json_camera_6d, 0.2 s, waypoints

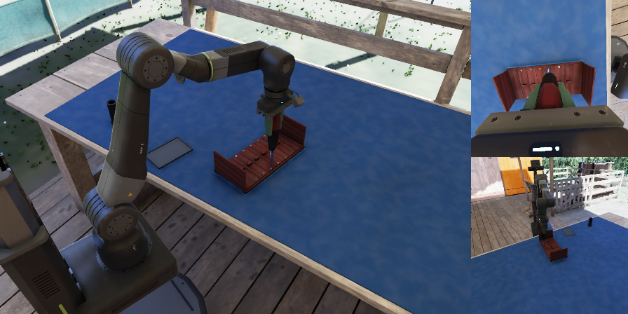R 117 -89 1219, 1 74 68, -71 49 -51, 34. Base. Camera 958, -2 -73 -68
{"arm": {"position": [0.117, -0.089, 1.219], "rotation": [0.707, 0.472, -0.526, -0.707, 0.486, -0.514], "gripper": 0.034}, "base": [0.000, 0.000, 0.000]}

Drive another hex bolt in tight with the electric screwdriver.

{"arm": {"position": [0.108, -0.093, 1.203], "rotation": [0.707, 0.473, -0.526, -0.707, 0.488, -0.512], "gripper": 0.000}, "base": [0.000, 0.000, 0.000]}
